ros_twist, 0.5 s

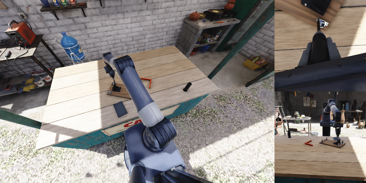R 725 165 934, 15 5 -99, -26 97 1, 32. Base. Camera 11 132 1604, 54 -18 -82, -31 -95 0

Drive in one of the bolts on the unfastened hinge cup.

twist: {linear: {x: 0.000, y: -0.001, z: -0.005}, angular: {x: 0.00, y: 0.00, z: 0.00}}
gripper: {position: 0.000}
cmd_vel: {linear: {x: 0.000, y: 0.000}, angular: {z: 0.000}}
